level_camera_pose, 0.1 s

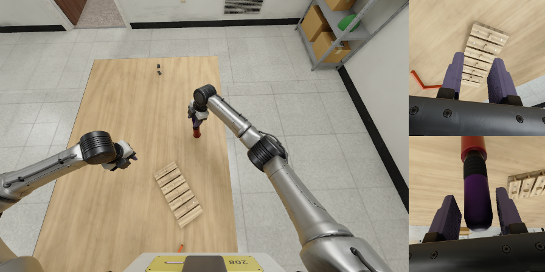R -51 655 345, -31 93 -18, 50 0 -87, 48. L -299 565 122, -2 100 2, 74 0 68, 34. Base. Head 0 69. Camera 1613, 0 93 37, 100 0 0
R487664336469593482550500413048 L425641280498600502574500568034 B500500500 E500500

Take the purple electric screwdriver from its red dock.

R487666336469593482550500413048 L425641280499600502574500568034
